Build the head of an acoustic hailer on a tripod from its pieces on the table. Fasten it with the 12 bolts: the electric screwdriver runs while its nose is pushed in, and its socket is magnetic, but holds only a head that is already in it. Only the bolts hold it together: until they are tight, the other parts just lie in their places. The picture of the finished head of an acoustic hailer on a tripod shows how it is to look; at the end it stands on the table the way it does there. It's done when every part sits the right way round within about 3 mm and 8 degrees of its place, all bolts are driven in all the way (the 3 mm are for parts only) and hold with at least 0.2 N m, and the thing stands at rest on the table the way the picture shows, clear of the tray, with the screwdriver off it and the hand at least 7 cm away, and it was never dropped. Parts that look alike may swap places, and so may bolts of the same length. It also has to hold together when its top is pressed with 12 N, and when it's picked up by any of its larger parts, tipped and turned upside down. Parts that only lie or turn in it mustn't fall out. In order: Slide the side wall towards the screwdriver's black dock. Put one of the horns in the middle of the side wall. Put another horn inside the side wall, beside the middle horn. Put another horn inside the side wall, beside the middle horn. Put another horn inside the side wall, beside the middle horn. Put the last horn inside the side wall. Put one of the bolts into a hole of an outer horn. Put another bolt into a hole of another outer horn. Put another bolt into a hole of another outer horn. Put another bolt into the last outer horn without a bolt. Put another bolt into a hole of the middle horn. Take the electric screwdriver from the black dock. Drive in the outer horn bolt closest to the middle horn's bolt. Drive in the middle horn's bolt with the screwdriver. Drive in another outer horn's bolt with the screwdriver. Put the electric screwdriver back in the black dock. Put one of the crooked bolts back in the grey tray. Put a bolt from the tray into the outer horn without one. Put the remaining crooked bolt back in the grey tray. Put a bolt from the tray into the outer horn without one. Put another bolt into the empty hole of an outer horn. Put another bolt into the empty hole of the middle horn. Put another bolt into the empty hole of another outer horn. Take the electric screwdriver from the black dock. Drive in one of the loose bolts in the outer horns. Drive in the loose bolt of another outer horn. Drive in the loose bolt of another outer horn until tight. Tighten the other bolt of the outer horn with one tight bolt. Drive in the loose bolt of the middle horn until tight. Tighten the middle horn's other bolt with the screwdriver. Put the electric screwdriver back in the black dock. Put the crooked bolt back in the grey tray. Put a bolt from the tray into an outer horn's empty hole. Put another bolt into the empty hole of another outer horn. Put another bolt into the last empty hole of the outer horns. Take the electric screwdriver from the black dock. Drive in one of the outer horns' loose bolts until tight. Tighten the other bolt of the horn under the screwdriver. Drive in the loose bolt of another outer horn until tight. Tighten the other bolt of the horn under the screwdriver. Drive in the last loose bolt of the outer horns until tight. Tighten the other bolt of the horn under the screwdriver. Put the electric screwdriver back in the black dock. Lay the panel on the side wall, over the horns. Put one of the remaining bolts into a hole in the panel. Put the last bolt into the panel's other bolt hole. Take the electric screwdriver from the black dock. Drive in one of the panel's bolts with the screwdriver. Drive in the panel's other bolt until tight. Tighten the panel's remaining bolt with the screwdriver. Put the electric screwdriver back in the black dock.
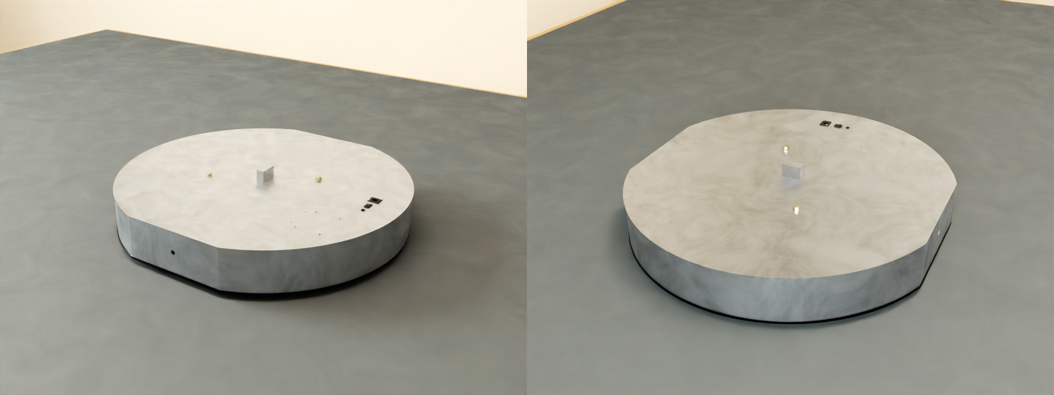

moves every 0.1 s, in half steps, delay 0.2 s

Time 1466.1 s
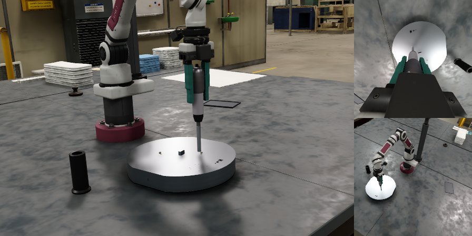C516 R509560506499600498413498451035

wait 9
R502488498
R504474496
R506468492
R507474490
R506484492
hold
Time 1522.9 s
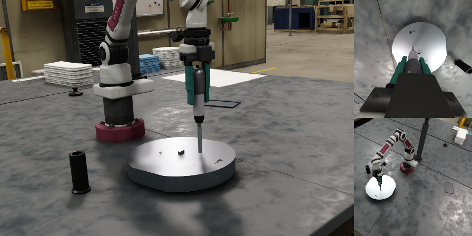C516 R510560504498600499413498451035

hold
R500500502
R502496502
R502496502
hold
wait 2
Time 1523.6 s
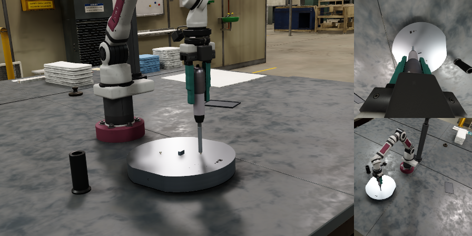C516 R510560505498600499413498451035

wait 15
R500496500
R500486500
R502474498
R506470496
R508476494
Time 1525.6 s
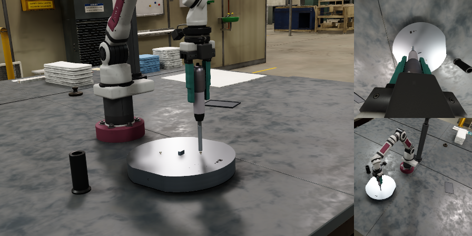C516 R510557504498600499413498451035

R506486496
hold
hold
hold
hold
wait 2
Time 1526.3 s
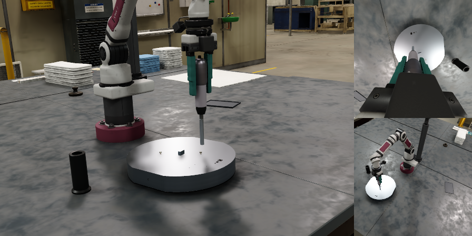C516 R511554504498600499413498451035

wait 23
R500502500
R498516504
R498530508
R498528508
hold
hold
hold
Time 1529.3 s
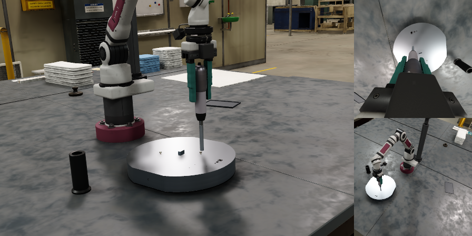C516 R511560505498600499413498451035

R500498500
hold
hold
hold
R500500500
R500504500
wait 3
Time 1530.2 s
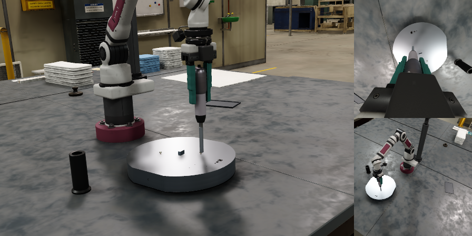C516 R511560505498600499413498451035

hold
hold
hold
hold
R500502500
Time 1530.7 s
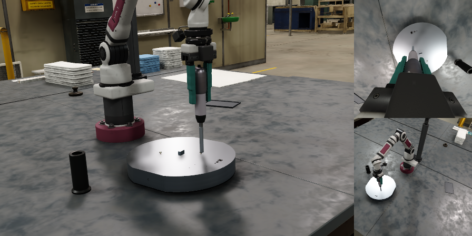C516 R511560505498600499413498451035

hold
hold
hold
hold
hold
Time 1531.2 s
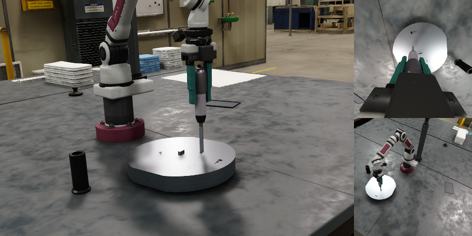C516 R511560505498600499413498451035

hold
R500498500
R500496500
hold
hold
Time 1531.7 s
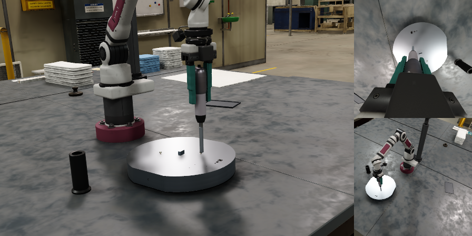C516 R511560505498600499413498451035

hold
hold
hold
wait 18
R500492500
R502480498
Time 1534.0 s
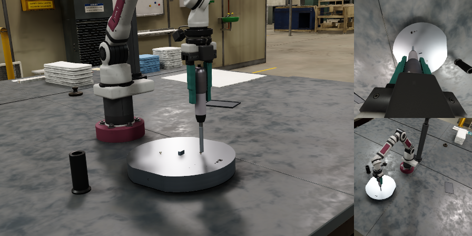C516 R511560505498600499413498451035

R502470496
R500472494
R500480494
R500490496
hold
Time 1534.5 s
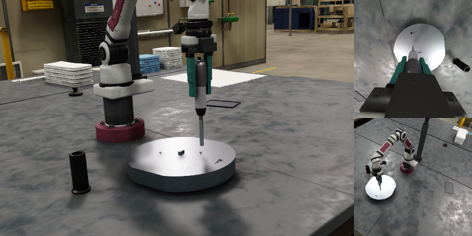C516 R511554504498600499413498451035

hold
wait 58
R500502502
R498516506
R497530512
R495528512
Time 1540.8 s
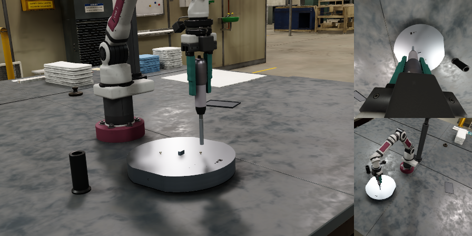C516 R511555504498600499413498451035

R496514506
hold
hold
hold
hold
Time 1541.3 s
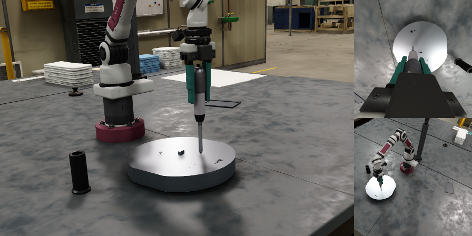C516 R510560506498600499413498451035

hold
hold
hold
hold
R500498498502500500500
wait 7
R500500500
R500502500
R500502500
